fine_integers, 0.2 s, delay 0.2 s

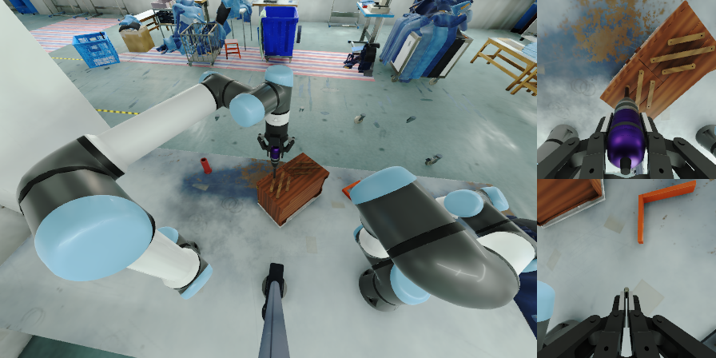R 331 -493 143, 14 49 -86, 60 -73 -33, 2. L 411 57 363, -1 1 -100, 0 -100 -1, 36. Camera -87 11 856, 60 9 -80, 15 -99 0
33095,-49259,14270,-25380,-7995,-4017,197,41065,5724,36286,-31356,45,222,3553

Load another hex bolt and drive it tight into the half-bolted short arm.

34396,-43043,16762,-22737,-9865,-5626,0,41041,5696,36284,-31315,49,138,2570
